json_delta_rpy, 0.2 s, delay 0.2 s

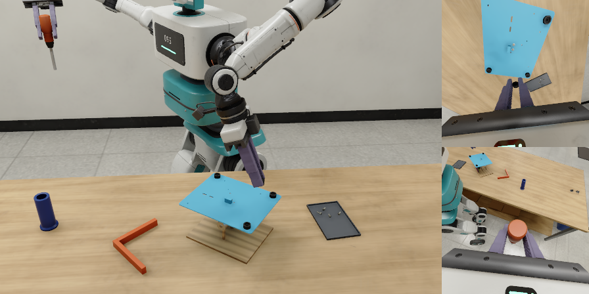R 433 -377 1134, 17 62 -77, 97 -26 0, 37. L 185 529 951, -24 26 -93, -72 -69 0, 17. Base. Camera 700 1163 1503, -47 -73 -50, -84 54 0

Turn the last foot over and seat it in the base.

{"right": {"grip": 0.22}, "left": {"position": {"x": 0.1, "y": -0.2, "z": 2.3}, "grip": 0.00}}
